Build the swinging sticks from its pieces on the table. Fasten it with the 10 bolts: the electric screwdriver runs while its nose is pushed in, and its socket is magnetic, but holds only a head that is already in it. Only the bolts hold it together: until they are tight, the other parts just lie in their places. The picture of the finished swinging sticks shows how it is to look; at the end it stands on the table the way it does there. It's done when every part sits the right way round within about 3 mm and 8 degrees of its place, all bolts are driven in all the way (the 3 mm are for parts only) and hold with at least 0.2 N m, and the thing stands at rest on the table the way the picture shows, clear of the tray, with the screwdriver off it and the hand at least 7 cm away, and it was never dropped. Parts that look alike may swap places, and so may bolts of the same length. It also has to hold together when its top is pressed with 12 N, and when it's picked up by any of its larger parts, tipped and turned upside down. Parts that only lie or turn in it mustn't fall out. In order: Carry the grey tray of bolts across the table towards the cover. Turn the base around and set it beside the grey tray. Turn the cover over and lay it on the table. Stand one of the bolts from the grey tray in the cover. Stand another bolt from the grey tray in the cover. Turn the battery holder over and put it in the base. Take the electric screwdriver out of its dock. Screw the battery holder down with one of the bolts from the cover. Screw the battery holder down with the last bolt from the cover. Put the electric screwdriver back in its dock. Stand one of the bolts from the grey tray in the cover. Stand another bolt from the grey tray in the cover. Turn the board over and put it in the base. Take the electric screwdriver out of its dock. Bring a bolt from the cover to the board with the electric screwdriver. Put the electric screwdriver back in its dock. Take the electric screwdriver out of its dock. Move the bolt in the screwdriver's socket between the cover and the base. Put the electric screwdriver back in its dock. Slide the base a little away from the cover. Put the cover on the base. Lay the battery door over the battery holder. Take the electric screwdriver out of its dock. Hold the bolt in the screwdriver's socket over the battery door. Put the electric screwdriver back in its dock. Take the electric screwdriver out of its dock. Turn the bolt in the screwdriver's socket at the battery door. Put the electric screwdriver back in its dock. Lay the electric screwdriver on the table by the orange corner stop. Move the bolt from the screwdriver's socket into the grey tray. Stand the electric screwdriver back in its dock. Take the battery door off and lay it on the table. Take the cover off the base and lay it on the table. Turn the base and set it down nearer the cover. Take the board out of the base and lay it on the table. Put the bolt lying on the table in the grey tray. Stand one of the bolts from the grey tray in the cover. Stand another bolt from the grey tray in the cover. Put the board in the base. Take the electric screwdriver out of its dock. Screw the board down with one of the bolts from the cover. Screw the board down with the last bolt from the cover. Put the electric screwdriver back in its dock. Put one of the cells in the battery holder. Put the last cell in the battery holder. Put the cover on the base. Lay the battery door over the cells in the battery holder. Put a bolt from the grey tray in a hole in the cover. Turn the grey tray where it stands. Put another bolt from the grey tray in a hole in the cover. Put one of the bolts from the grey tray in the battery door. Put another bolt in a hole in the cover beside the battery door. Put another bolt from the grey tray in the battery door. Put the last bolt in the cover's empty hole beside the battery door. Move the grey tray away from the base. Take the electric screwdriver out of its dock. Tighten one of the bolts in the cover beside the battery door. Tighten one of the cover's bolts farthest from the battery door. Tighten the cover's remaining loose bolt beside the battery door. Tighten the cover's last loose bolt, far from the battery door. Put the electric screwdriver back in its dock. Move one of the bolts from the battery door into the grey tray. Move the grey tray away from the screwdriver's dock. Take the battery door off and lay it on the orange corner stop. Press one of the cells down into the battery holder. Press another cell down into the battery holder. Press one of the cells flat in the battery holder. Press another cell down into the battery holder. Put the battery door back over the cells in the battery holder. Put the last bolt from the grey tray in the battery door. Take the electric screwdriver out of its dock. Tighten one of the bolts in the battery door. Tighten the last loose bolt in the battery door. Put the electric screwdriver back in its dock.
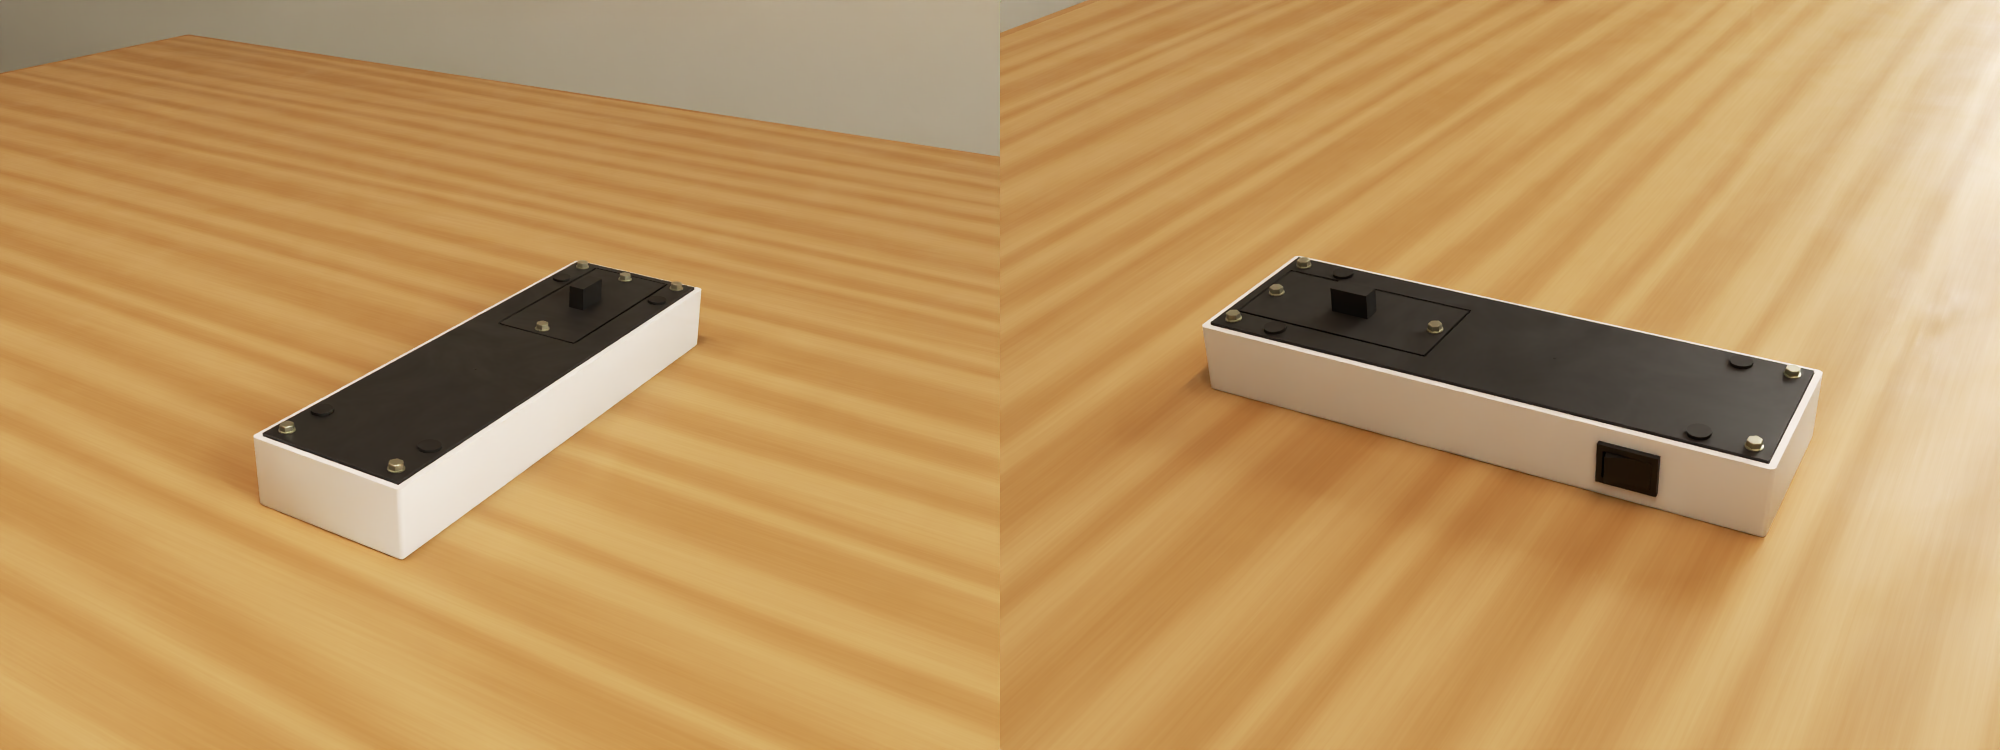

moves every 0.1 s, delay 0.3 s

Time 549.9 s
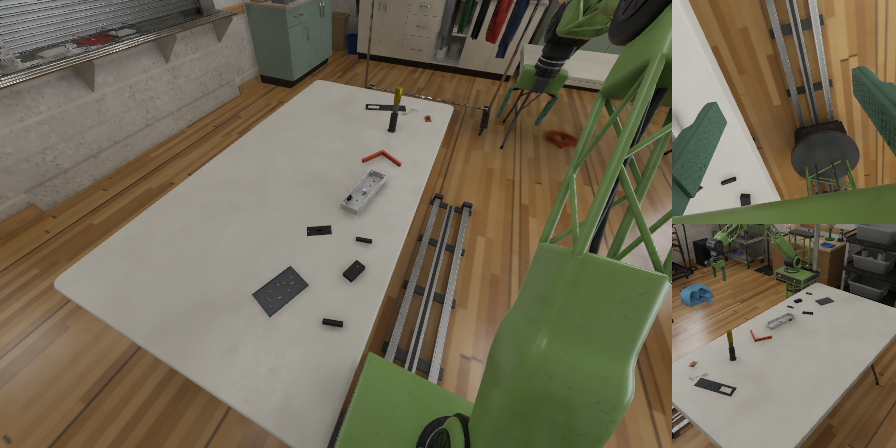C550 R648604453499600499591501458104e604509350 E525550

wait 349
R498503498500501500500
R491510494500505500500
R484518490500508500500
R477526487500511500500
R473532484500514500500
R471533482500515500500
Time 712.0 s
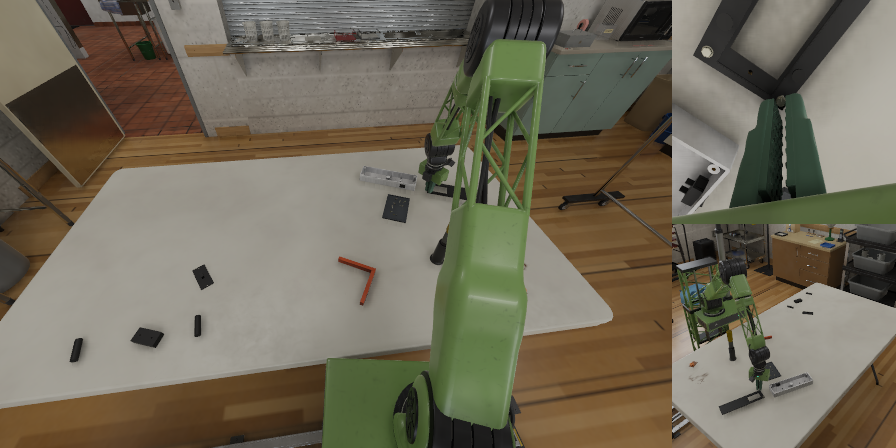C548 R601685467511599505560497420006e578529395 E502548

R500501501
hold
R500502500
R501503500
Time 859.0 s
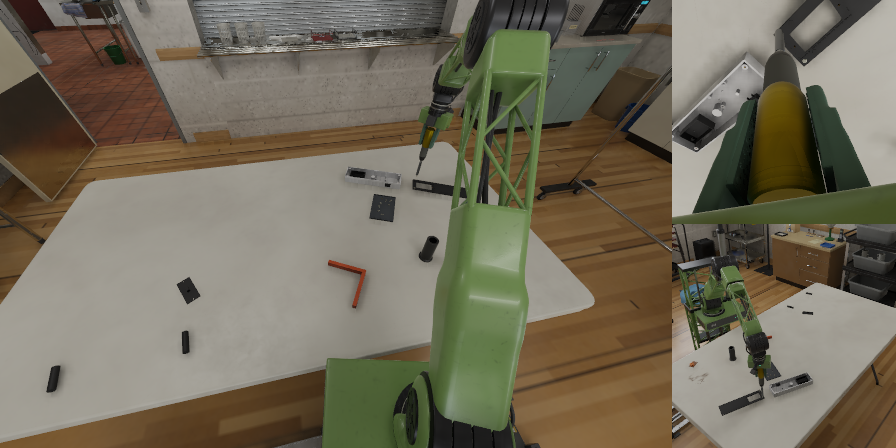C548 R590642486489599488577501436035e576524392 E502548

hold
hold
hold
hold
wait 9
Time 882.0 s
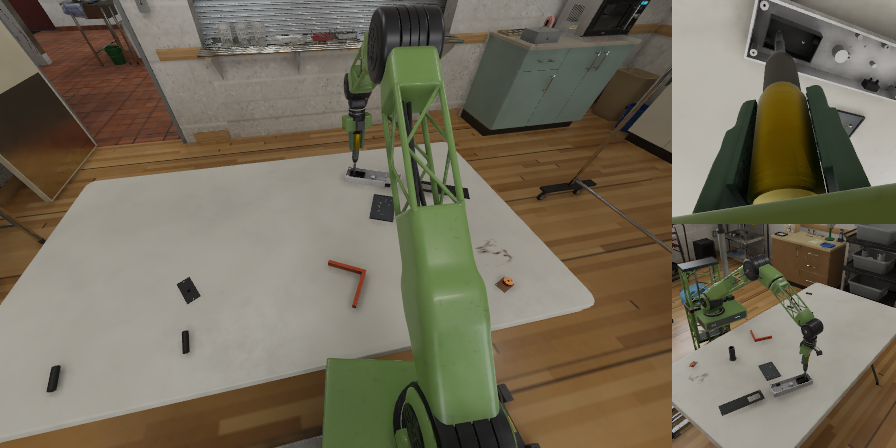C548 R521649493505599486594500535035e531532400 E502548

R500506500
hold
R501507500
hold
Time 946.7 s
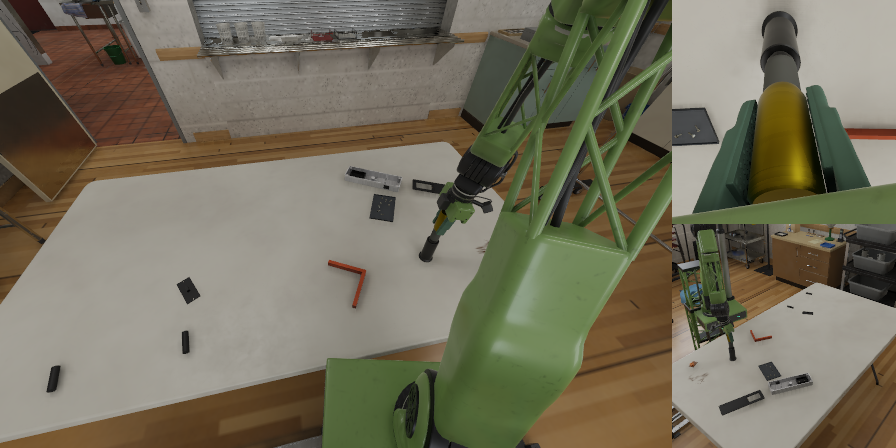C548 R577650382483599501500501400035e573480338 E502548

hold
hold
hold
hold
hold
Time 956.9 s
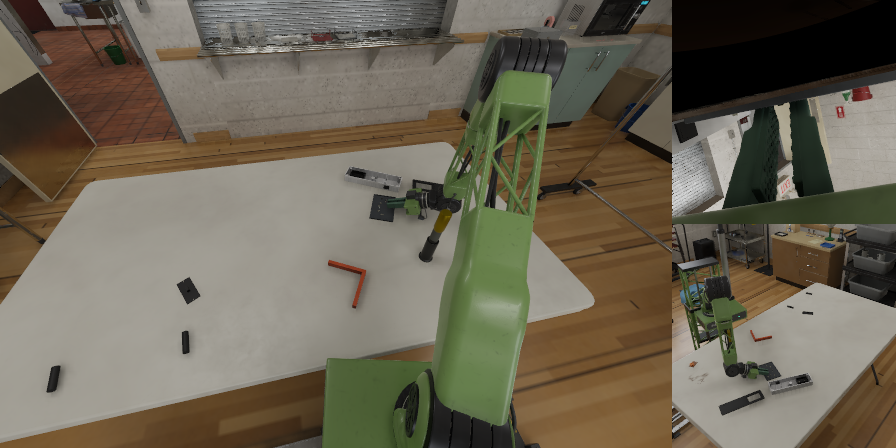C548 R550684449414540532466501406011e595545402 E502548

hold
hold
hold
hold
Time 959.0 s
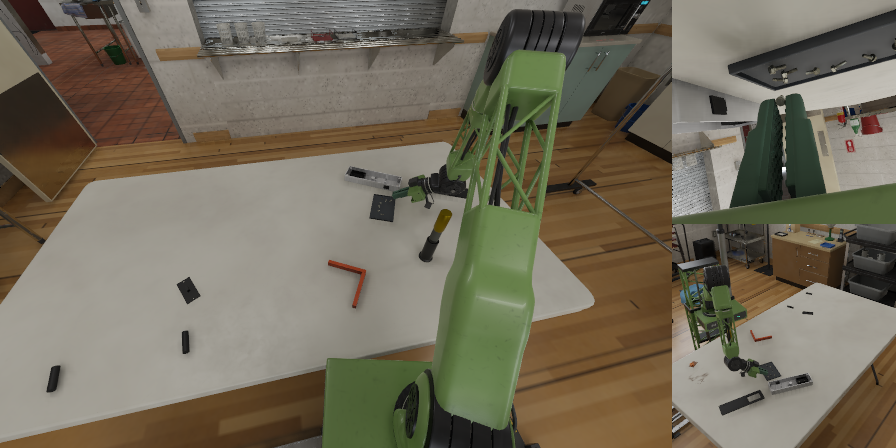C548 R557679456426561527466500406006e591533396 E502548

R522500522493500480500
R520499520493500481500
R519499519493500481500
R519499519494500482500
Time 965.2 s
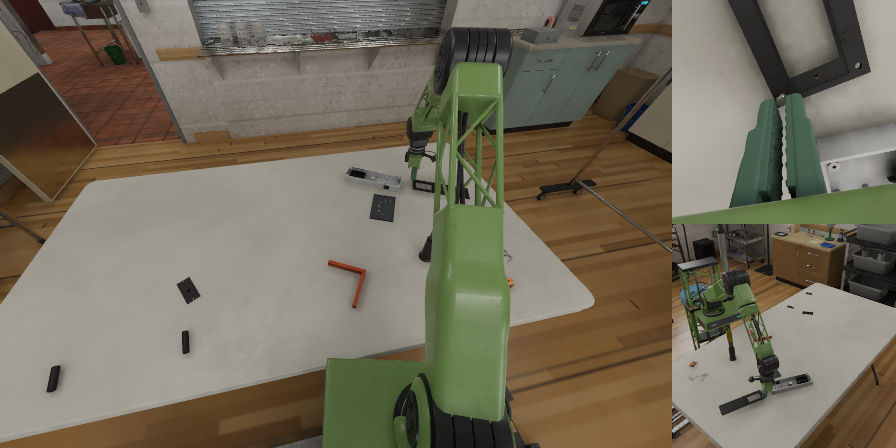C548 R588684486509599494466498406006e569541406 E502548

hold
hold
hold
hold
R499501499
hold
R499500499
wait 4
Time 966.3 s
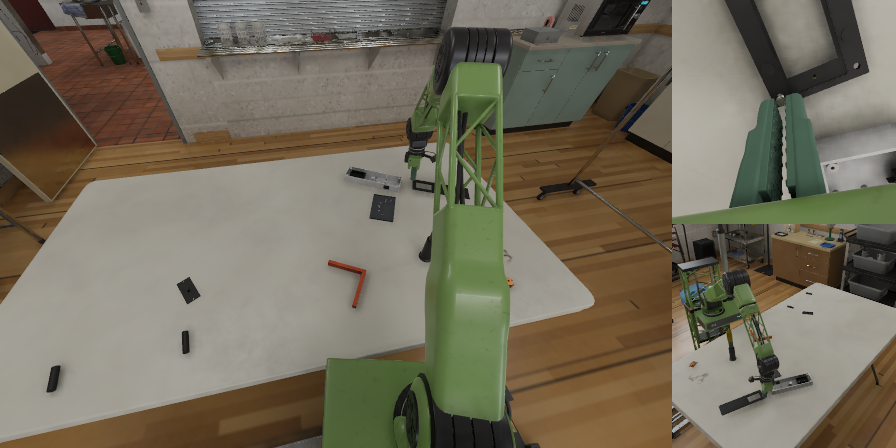C548 R588684486509599494466498406006e569541406 E502548

hold
hold
hold
hold
R501500501
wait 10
R500501500
R499504500
R499504499
hold
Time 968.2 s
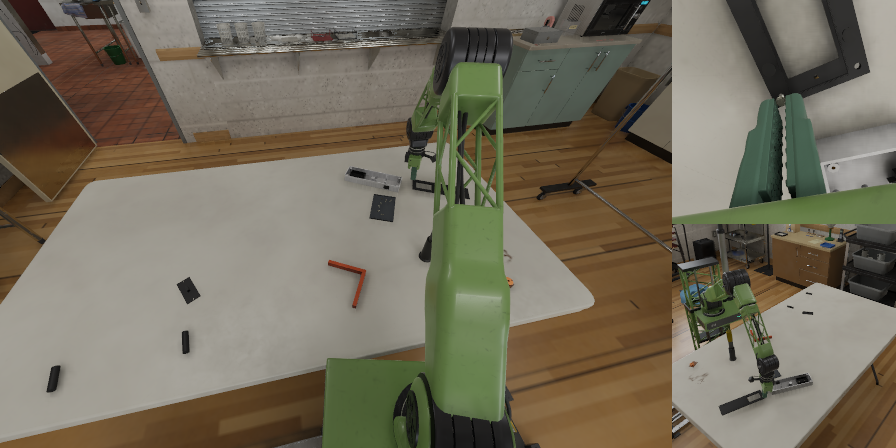C548 R588684486509599494466498406006e569541406 E502548

hold
hold
hold
hold
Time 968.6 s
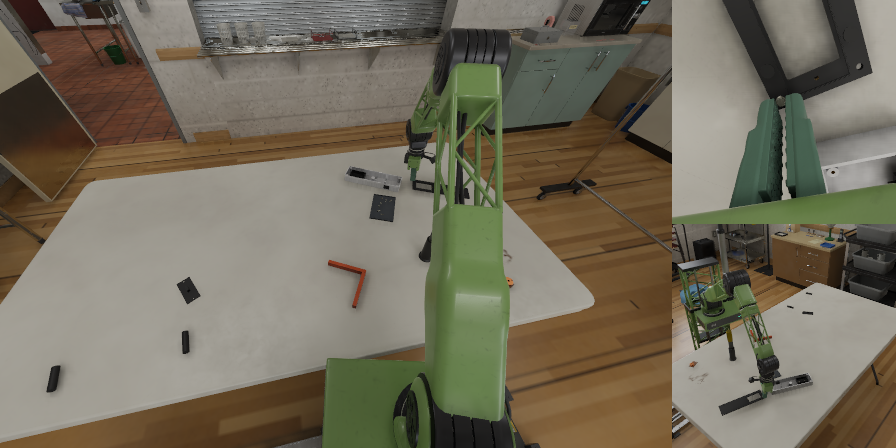C548 R588685486509599494466498406006e569542406 E502548

hold
hold
hold
R500501500
R499502500
R499502500
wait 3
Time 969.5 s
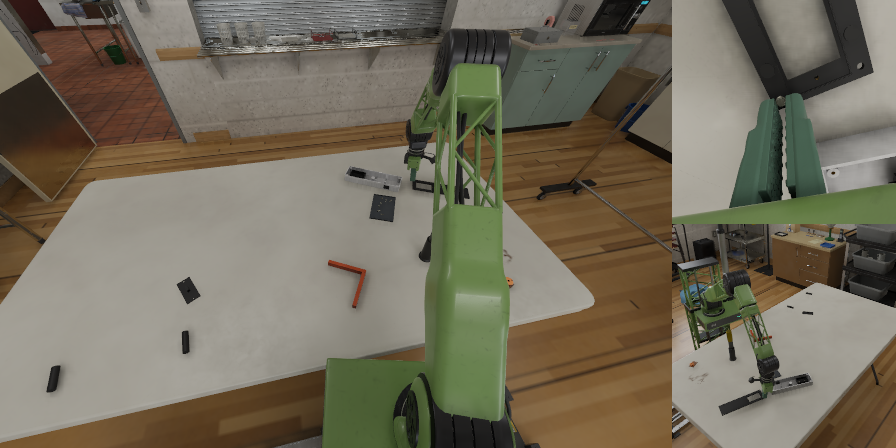C548 R588686486509599494466498406006e569542406 E502548

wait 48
R500500500500500500514
R500500500500500500505
hold
hold
hold
R500492501
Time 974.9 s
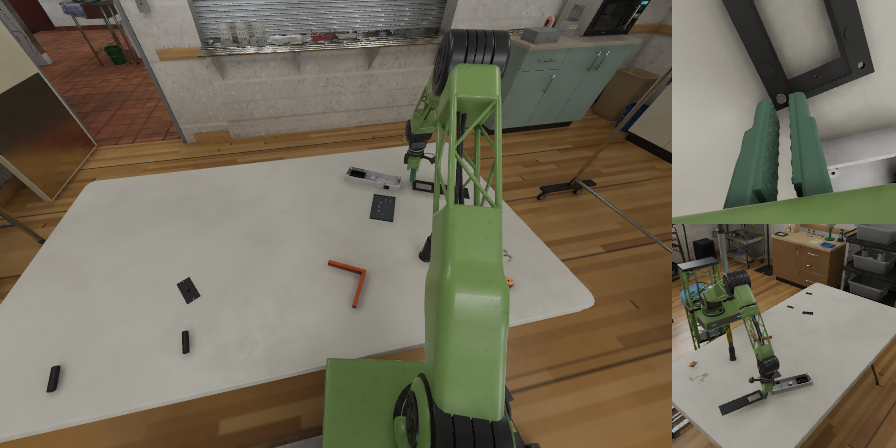C548 R588686486509599494466498406011e569542407 E502548

R500480501500499500500
R498476499501492499500
R495482497501484498500
R493489496501478497500
R493491494501474496505
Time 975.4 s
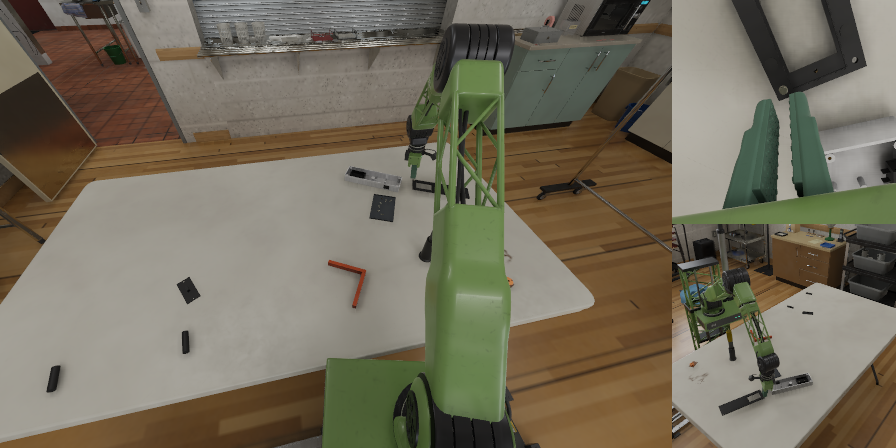C548 R588680486509599495468498405011e569540405 E502548

R493493493500473495500
R492494494500473495500
R492495494500473494500
R493495494499473493500
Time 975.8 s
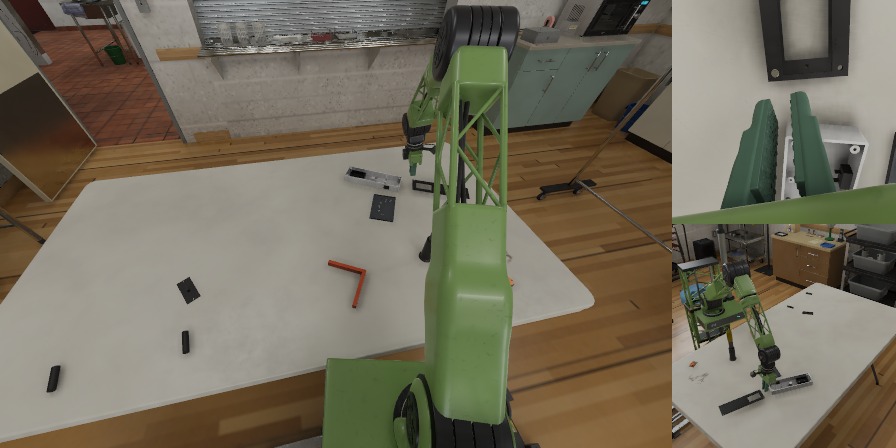C548 R585675484516599501503501400017e565532400 E502548

R493495495499474493500
R493497495498474493500
R492499495497474492503
R491499496497474491500
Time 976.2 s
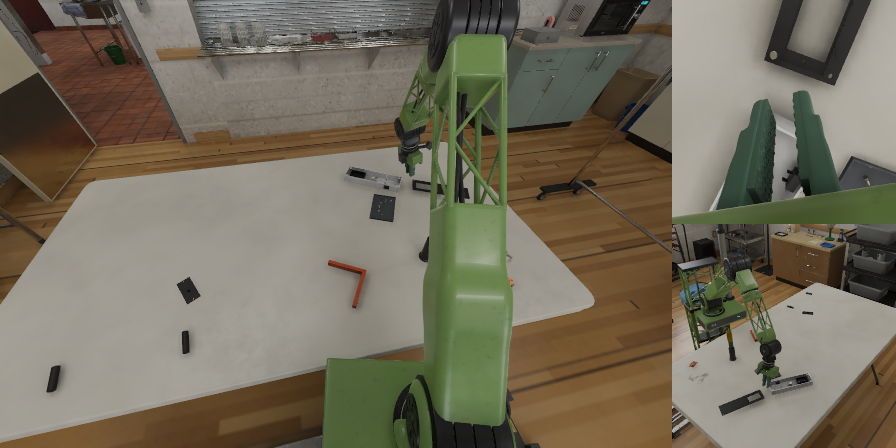C548 R581673481523597509543498410016e560527397 E502548

R492499495497474491497
R492499495497475491500
R492500495496475490500
R492499495496475489504
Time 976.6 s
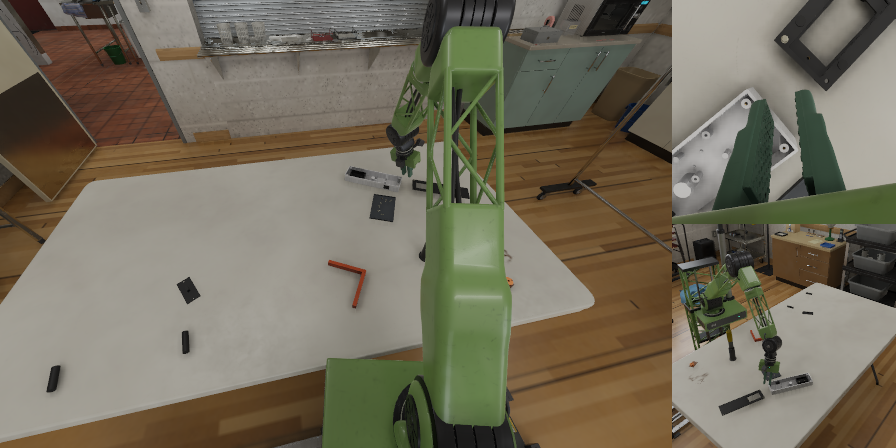C548 R578672479531594516575487435019e555523394 E502548

R492499495495476489500
R492499495495476488500
R492500494494476487500
R492500494494477487500
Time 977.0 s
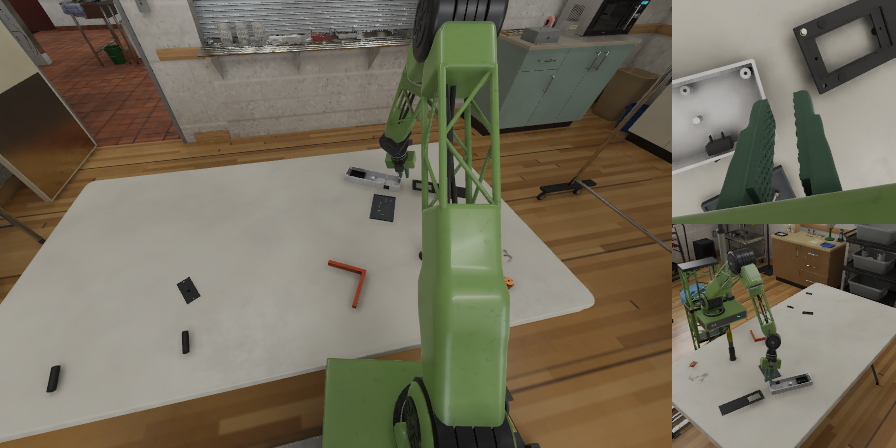C548 R574672476537590524590471469018e550521392 E502548

R492500494494477487500
R492500494493477486500
R492501494492478486500
R491501494492478485500
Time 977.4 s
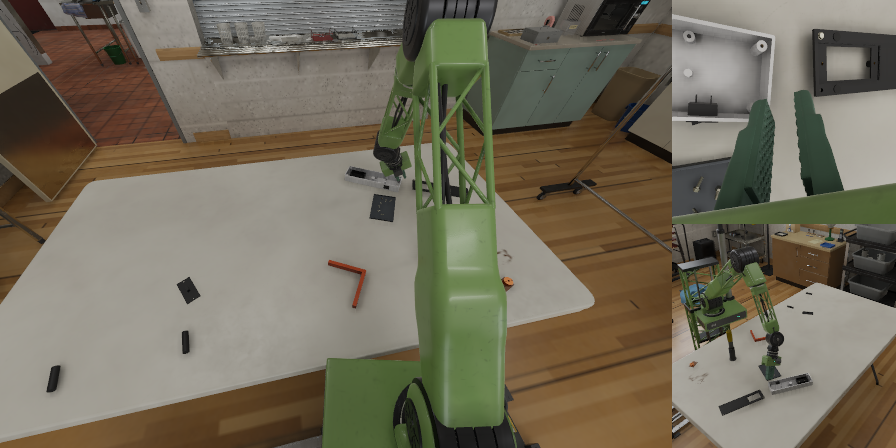C548 R571672474544584531587452506018e545520391 E502548

R491500494492478485500
R492500493492479484504
R493501493492480484500
R491501493491480484500
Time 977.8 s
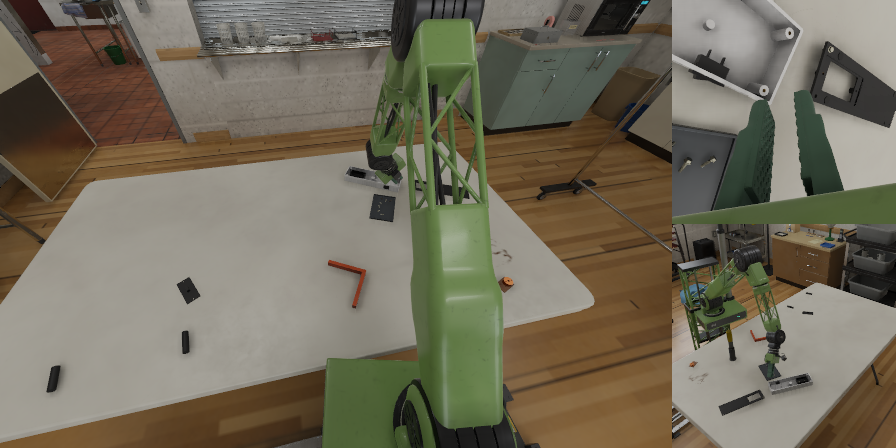C548 R567672471550577538566437541018e540520391 E502548

R492501494491481483500
R492501495490481482500
R492503495490482482500
R492503494490483482500
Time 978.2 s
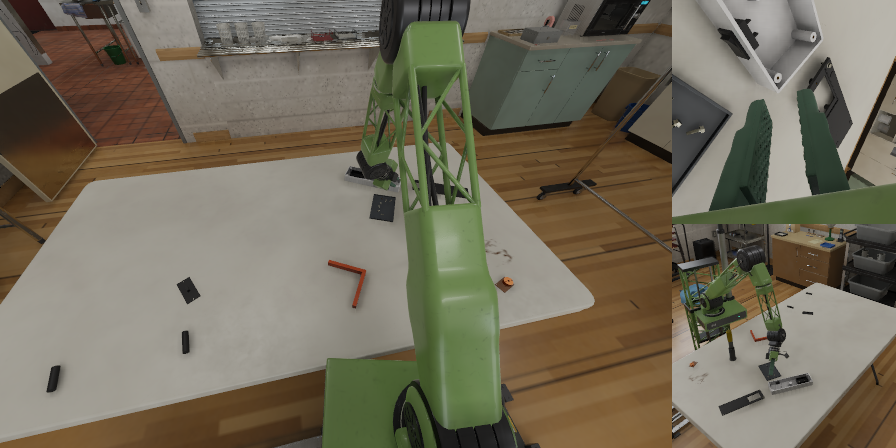C548 R564672468555570545532432566022e535521392 E502548

R493505494489483481500
R492505494489483481500
R492506494489484481500
R492507493489484480505
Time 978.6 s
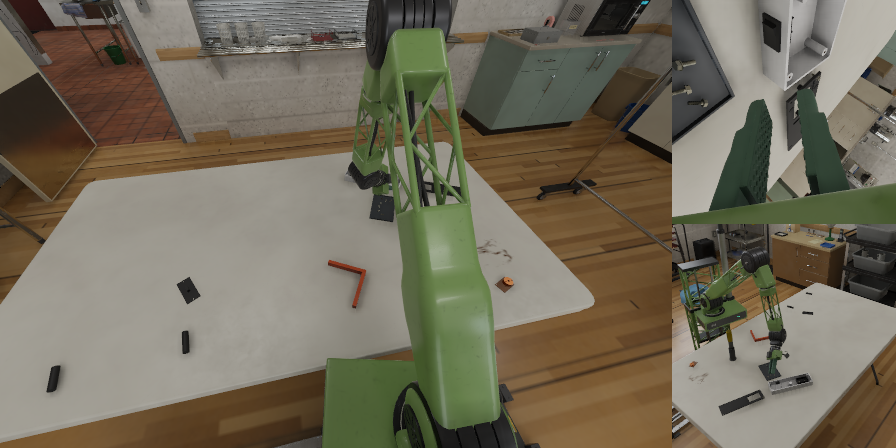C548 R561673465560561551493440580022e529524393 E502548

R491508493489485480500
R491506494489486480497
R492507495489487480500
R492508494489489481500
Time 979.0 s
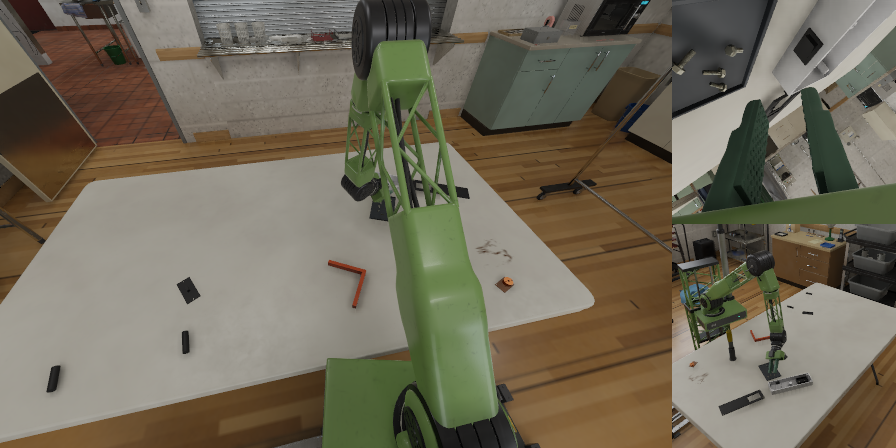C548 R557676462564552557457462582026e523529396 E502548

R493506495491492485500
R495504497494495490500
R497502499497497495500
R498501500499498498500
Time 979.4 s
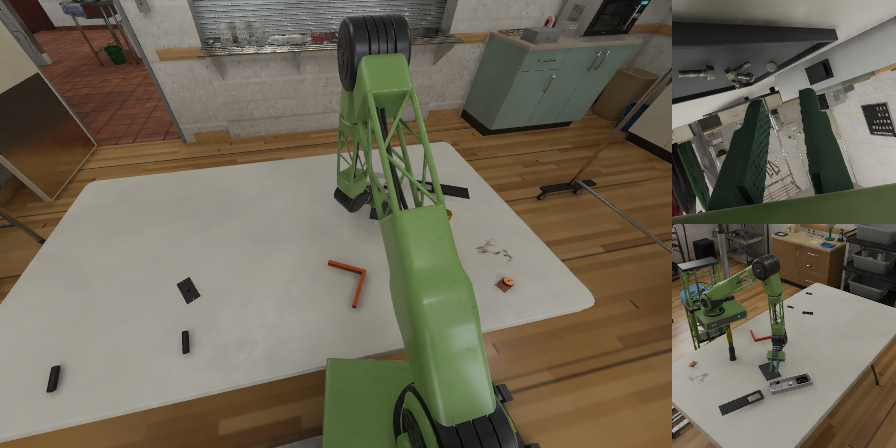C548 R554679460566543561435492576024e516536400 E502548

R500500500
hold
hold
hold
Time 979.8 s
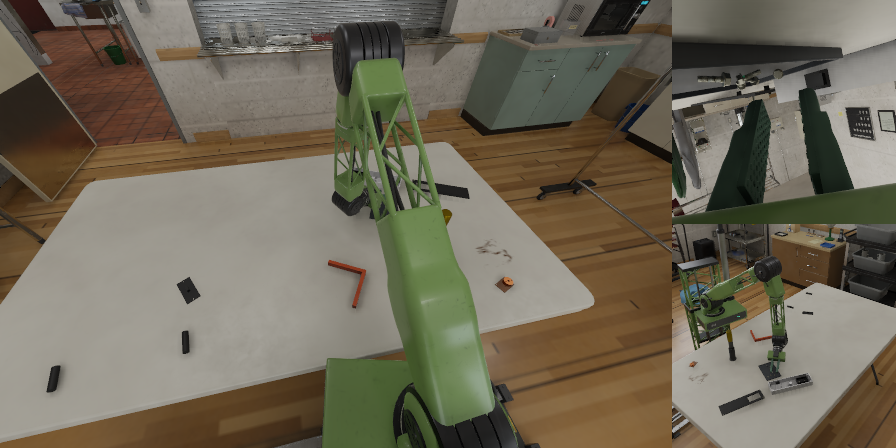C548 R552680459567541562431500573024e514538401 E502548

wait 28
R500501500500500500493
R501504501
R501506503500500499487
R501507503
R501507502
R501506501
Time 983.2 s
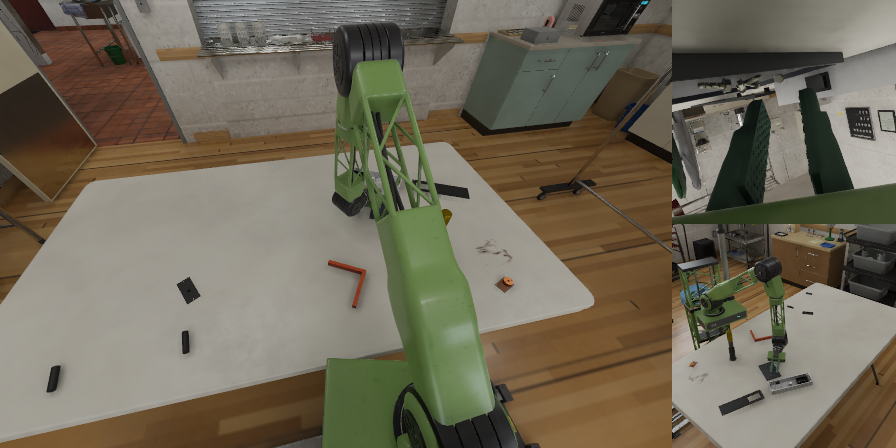C548 R553681460567541562432500573024e514539402 E502548

R500505500
R499505500
R500504500
R500503500500500500494
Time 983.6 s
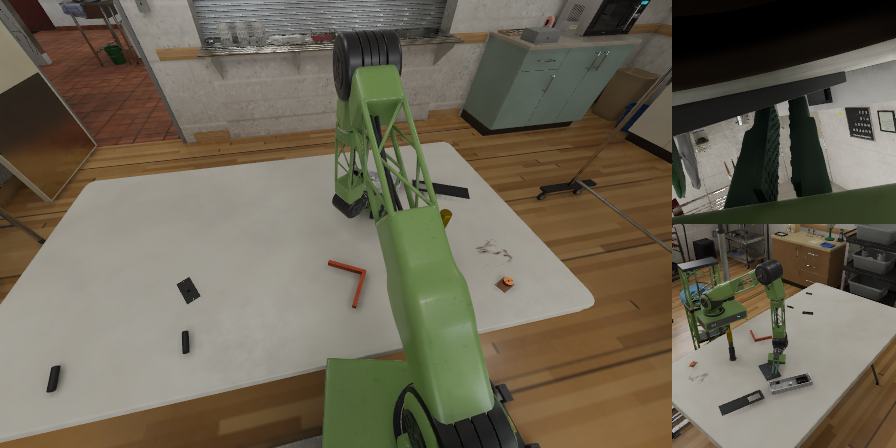C548 R553684460567540562432501573012e514542404 E502548

R500503500500500501494
R500501500
R500503500
R500503500499500500500
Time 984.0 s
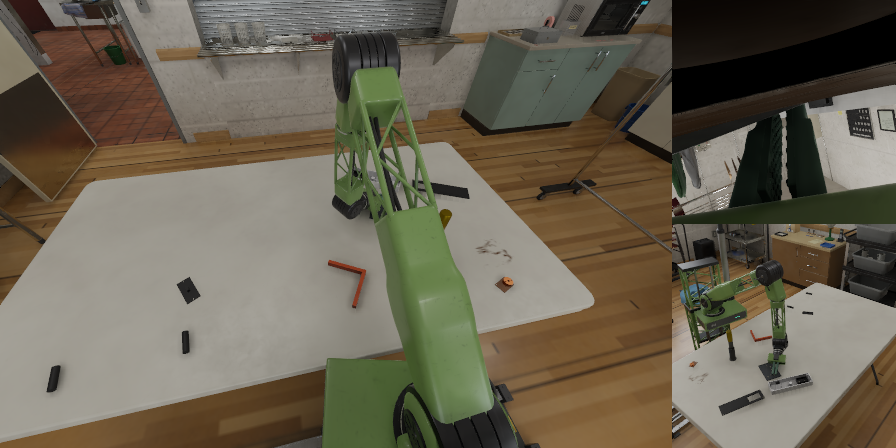C548 R553684460567540563432500573007e514543404 E502548

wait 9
R500501500
R501492501
R503483502498502500500
R510483501492508498500
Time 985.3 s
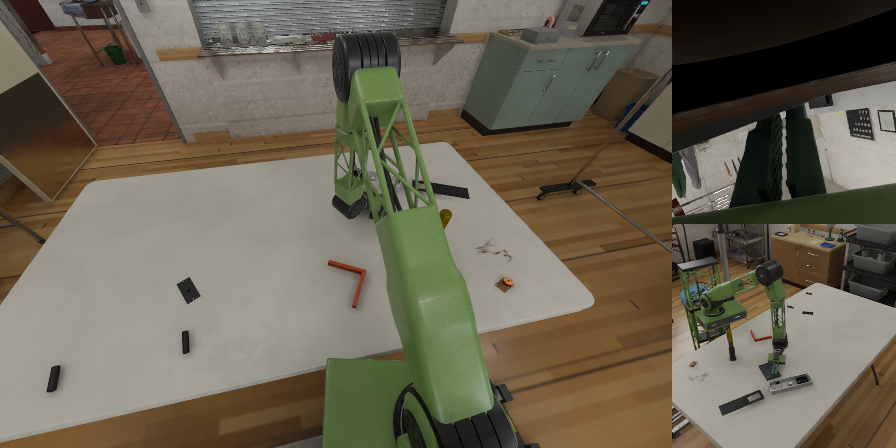C548 R553684460567540562432501573006e514543404 E502548

R518491500485513496500
R521496501481516495500
R522497501480517495500
R521499501480516499500
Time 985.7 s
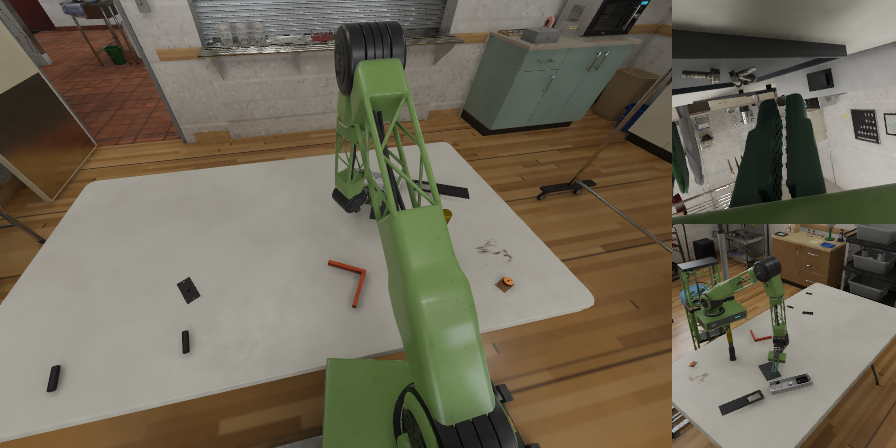C548 R555679461571543556436506576006e515538401 E502548

R520499500479515503500
R520498501479514507500
R519500502480513511500
R518500502482511515500
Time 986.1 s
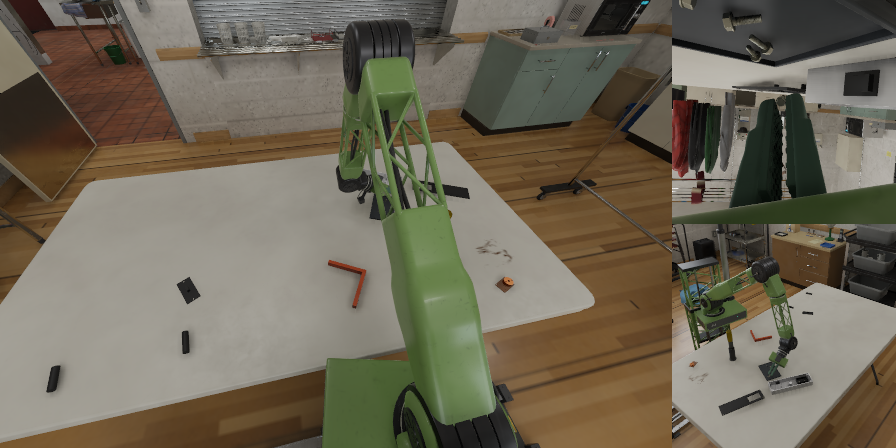C548 R564678461583551524456533584006e520538402 E502548

R517501502483509519500
R516501503486507522500
R516501504489506524500
R516501506493503525500
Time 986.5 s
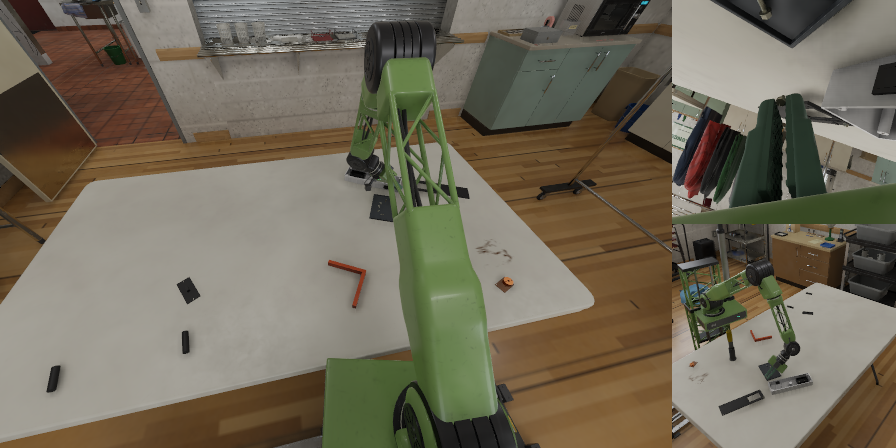C548 R572677461574566491464551578006e532539405 E502548

R516501508497501526500
R515499509501499527500
R514499511505498526500
R513499511508497523500
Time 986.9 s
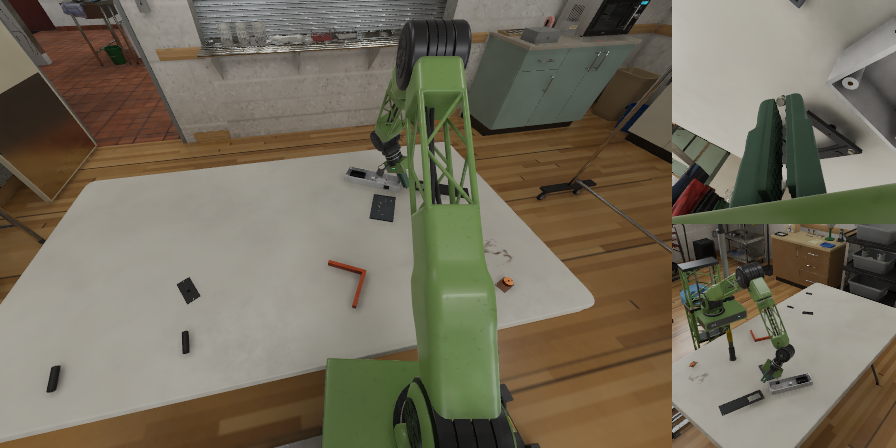C548 R579678464546585473452549572006e549538405 E502548

R512499511509497520500
R509498508508498516500
R506498505505498511500
R502499502503499505500
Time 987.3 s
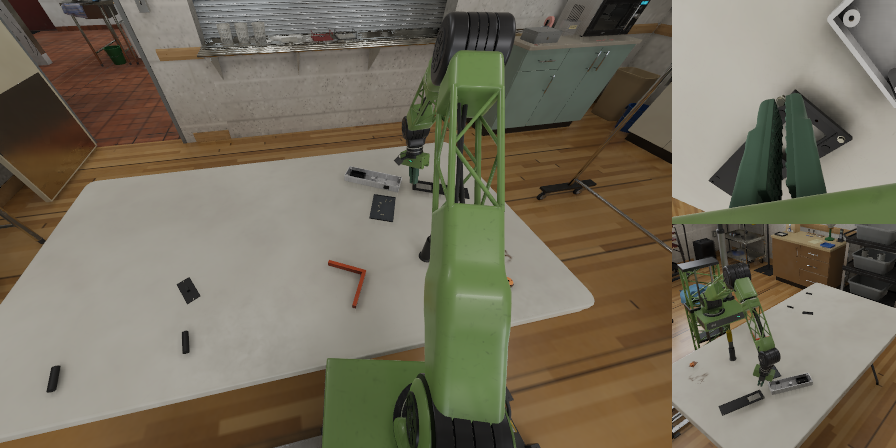C548 R585677469512597479435523573006e567534402 E502548

R501500501502500502500
hold
hold
hold
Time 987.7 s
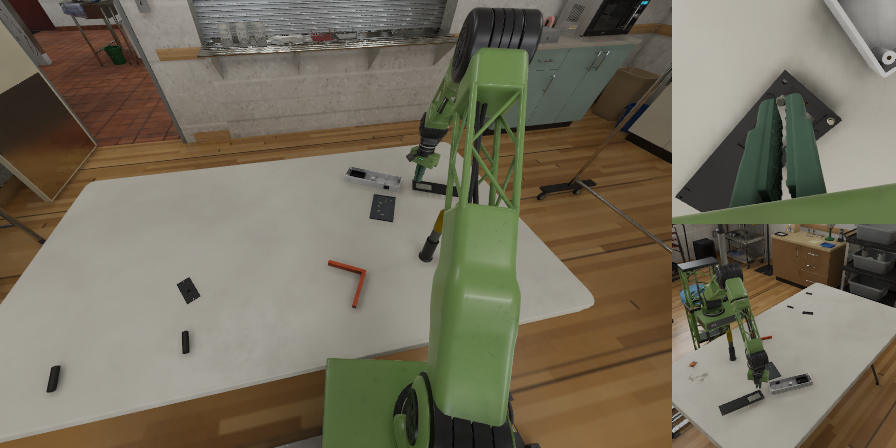C548 R588677472495599488431506572006e575533399 E502548

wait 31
R500501500
R500505499500499500500
R500509499
R500511499
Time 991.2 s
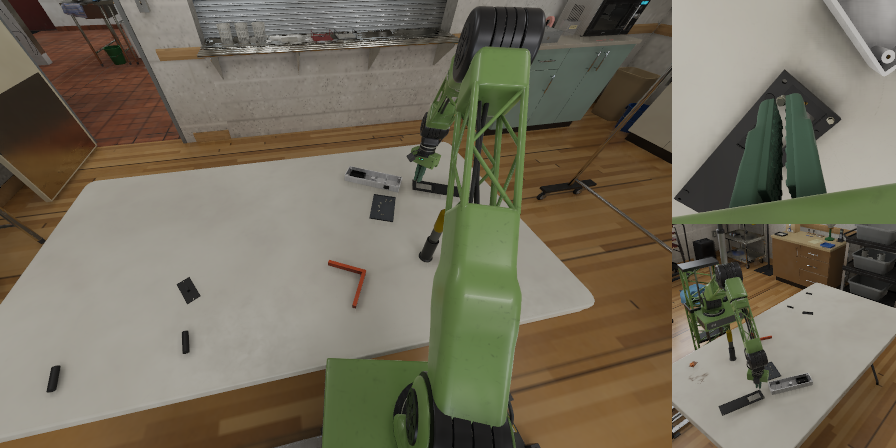C548 R588677472495599489431504572006e575533399 E502548

R501511499
R501510500500499500500
R500509500
R498505500
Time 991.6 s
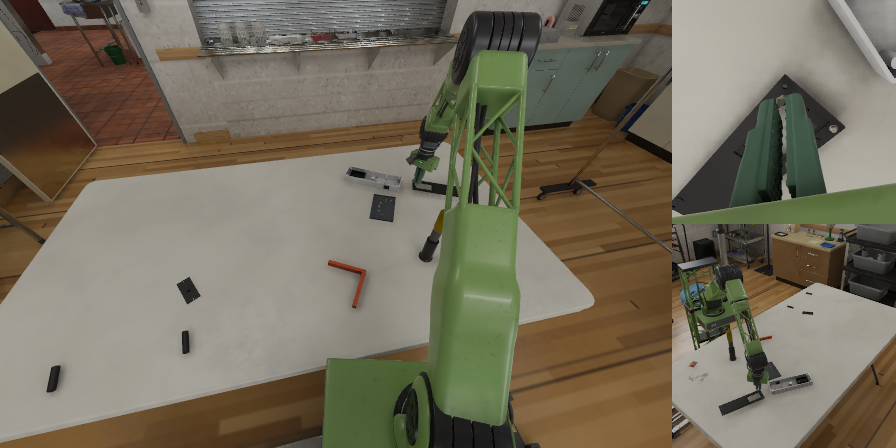C548 R588680471495599489430505571006e576534400 E502548

R499502500
hold
hold
hold
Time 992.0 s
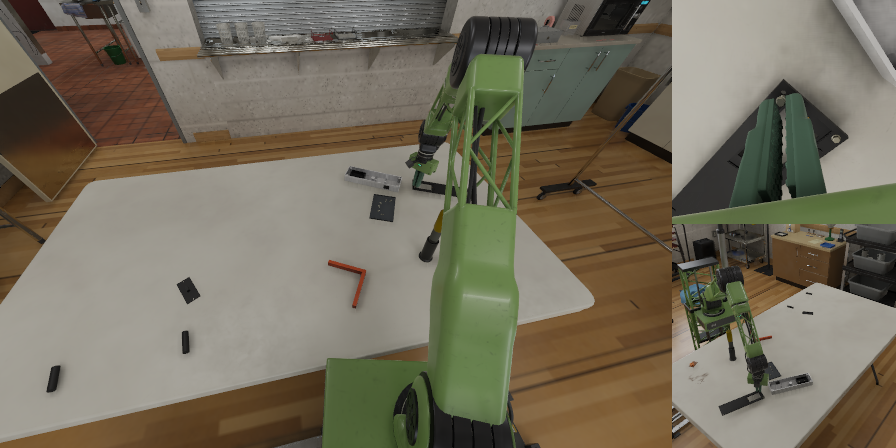C548 R588683472495599489429505571006e576537402 E502548

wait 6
R499500500
R498500500
hold
hold
hold
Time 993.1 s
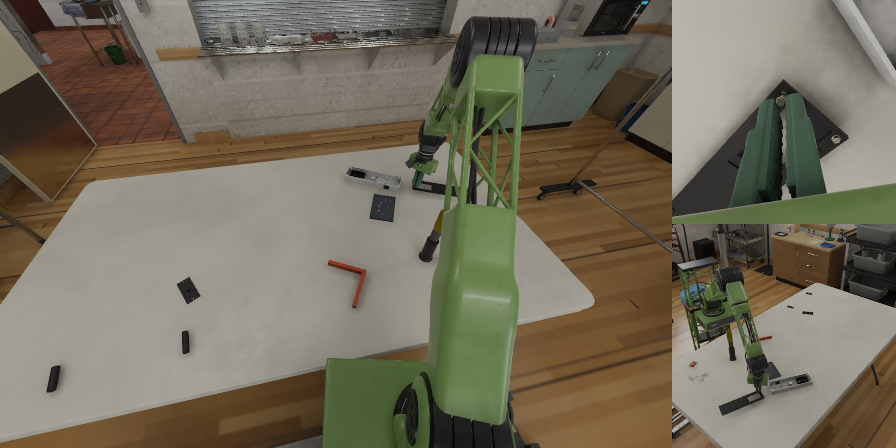C548 R587684472495599489429505571006e576537402 E502548

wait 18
R501500499
hold
R501501500
hold
hold
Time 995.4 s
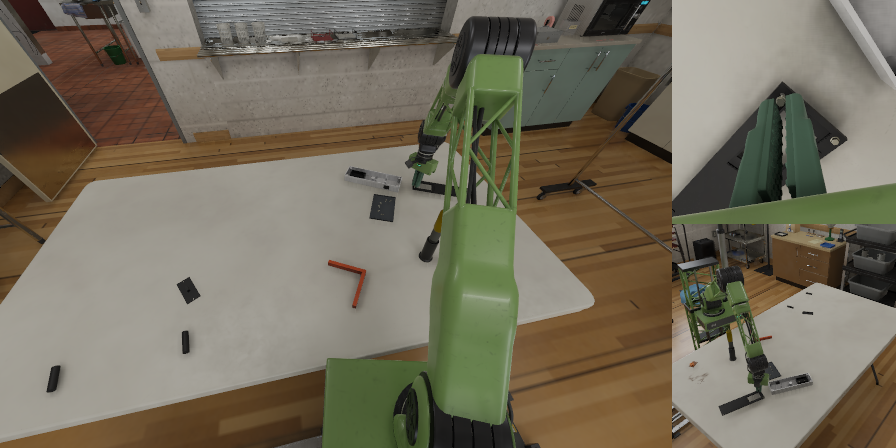C548 R587684471495599489429505571006e576537402 E502548

R500499500
hold
hold
hold
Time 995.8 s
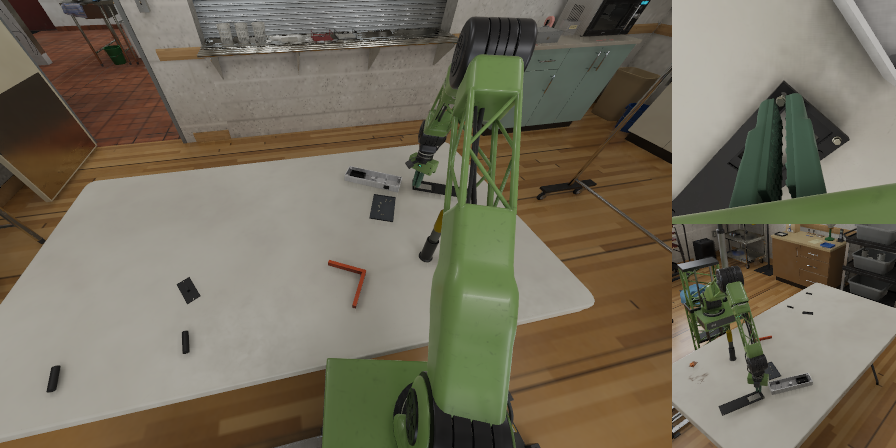C548 R588684471495599489429505571006e576537402 E502548

hold
hold
hold
hold
R499500501
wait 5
